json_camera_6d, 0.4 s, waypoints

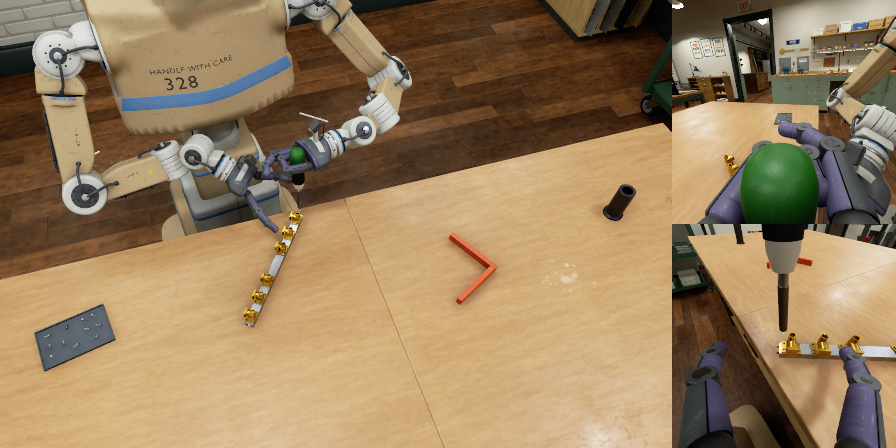R -124 -49 1369, 84 50 22, -31 77 -56, 126, tips 0 -75 146, 0 74 146. L -147 -107 1213, -84 43 -34, -55 -68 49, 0, tips 0 2 140, 0 19 73. Base. Camera 1131, 1 -59 -81
{"right": {"position": [-0.124, -0.049, 1.369], "rotation": [0.450, -0.401, -0.798, -0.311, 0.767, -0.561], "gripper": 0.126, "thumb": [0.000, -0.075, 0.146], "index": [0.000, 0.074, 0.146]}, "left": {"position": [-0.147, -0.107, 1.213], "rotation": [0.020, -0.599, -0.801, -0.548, -0.676, 0.492], "gripper": 0.000, "thumb": [0.000, 0.002, 0.140], "index": [0.000, 0.019, 0.073]}, "base": [0.000, 0.000, 0.000]}

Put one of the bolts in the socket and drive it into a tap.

{"right": {"position": [-0.124, -0.049, 1.368], "rotation": [0.451, -0.400, -0.798, -0.311, 0.767, -0.561], "gripper": 0.126, "thumb": [0.000, -0.075, 0.146], "index": [0.000, 0.074, 0.146]}, "left": {"position": [-0.139, -0.100, 1.219], "rotation": [0.043, -0.586, -0.810, -0.548, -0.691, 0.471], "gripper": 0.000, "thumb": [0.000, -0.004, 0.138], "index": [0.000, -0.011, 0.020]}, "base": [0.000, 0.000, 0.000]}
